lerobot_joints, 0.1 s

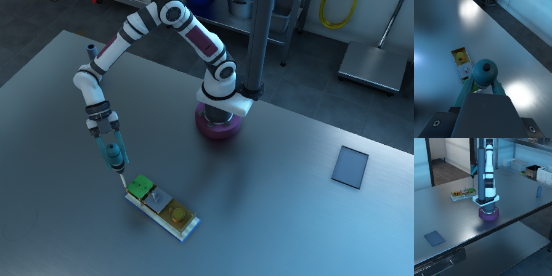R joints 38 25 102 27 72 -134, 414 -124 218, 42 48 -77, 76 -65 0, 36. Camera 804 348 1128, -52 -25 -82, -44 90 0
{"j1.pos": 37.7, "j2.pos": 25.1, "j3.pos": 101.9, "j4.pos": 27.2, "j5.pos": 71.6, "j6.pos": -133.6, "grip.pos": 45}

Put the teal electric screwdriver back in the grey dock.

{"j1.pos": 40.5, "j2.pos": 24.0, "j3.pos": 100.5, "j4.pos": 26.5, "j5.pos": 72.3, "j6.pos": -130.7, "grip.pos": 0}
